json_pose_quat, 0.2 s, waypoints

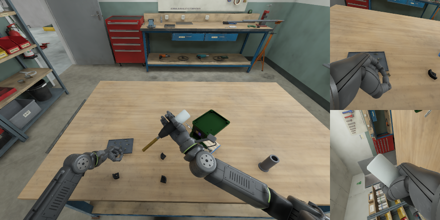R 469 -10 332, 40 63 67, 83 7 -56, 0, tips 15 44 98, 17 46 104, 4 38 100, -11 44 103, -23 65 92. L 437 210 65, -2 -72 -69, -95 -20 23, 0, tips 15 -34 89, 16 -46 90, 5 -37 54, -9 -36 48, -18 -35 44. Base. Camera 135 1 675, 72 0 -69, 0 -100 0
{"right": {"position": [0.469, -0.010, 0.332], "rotation": [0.732, -0.405, -0.032, -0.547], "gripper": 0.000, "thumb": [0.015, 0.044, 0.098], "index": [0.017, 0.046, 0.104], "middle": [0.004, 0.038, 0.100], "ring": [-0.011, 0.044, 0.103], "little": [-0.023, 0.065, 0.092]}, "left": {"position": [0.437, 0.210, 0.065], "rotation": [0.324, 0.741, -0.544, 0.225], "gripper": 0.000, "thumb": [0.015, -0.034, 0.089], "index": [0.016, -0.046, 0.090], "middle": [0.005, -0.037, 0.054], "ring": [-0.009, -0.036, 0.048], "little": [-0.018, -0.035, 0.044]}, "base": [0.000, 0.000, 0.000]}

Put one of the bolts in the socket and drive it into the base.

{"right": {"position": [0.459, 0.024, 0.302], "rotation": [0.685, -0.369, -0.179, -0.603], "thumb": [0.023, 0.071, 0.074], "index": [0.017, 0.020, 0.088], "middle": [0.004, 0.037, 0.099], "ring": [-0.010, 0.041, 0.102], "little": [-0.024, 0.065, 0.092]}, "left": {"position": [0.412, 0.183, 0.076], "rotation": [0.422, 0.657, -0.573, 0.249], "thumb": [0.015, -0.035, 0.089], "index": [0.016, -0.044, 0.089]}, "base": [0.000, 0.001, 0.000]}
